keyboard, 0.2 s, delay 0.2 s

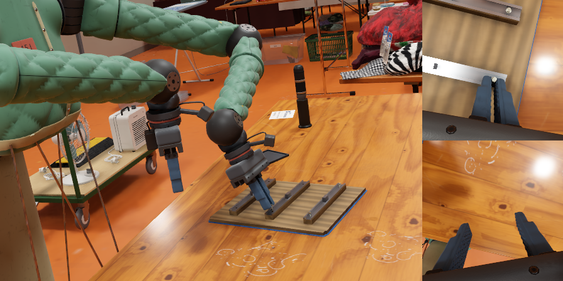R -140 434 1206, 0 100 0, 13 0 -99, 60. L 44 592 1396, 35 92 -19, -53 3 -85, 6. Camera 635, -4 29 96, 99 15 0

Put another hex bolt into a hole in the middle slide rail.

L> f1 z15
